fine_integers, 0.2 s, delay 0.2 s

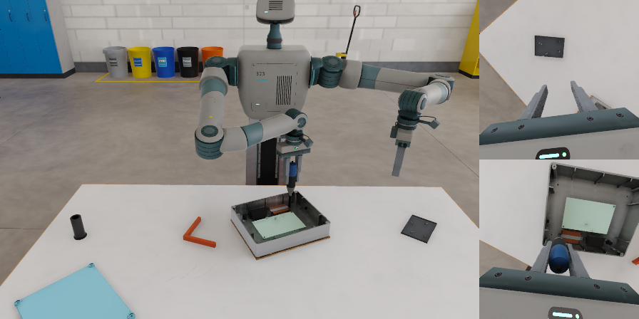R 345 71 157, 1 0 -100, 40 -92 0, 37. L 436 443 258, 0 0 -100, 91 -42 0, 60. Base. Camera 1604 -110 896, -89 -2 -46, -2 100 -1
34504,7069,15678,30722,6418,92,3659,43560,44260,25756,26432,16943,-49,6015,0,0,0

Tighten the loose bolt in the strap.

34516,7062,16925,30708,6417,86,0,43542,44247,25795,26431,16943,-41,6015,-1,-3,-2
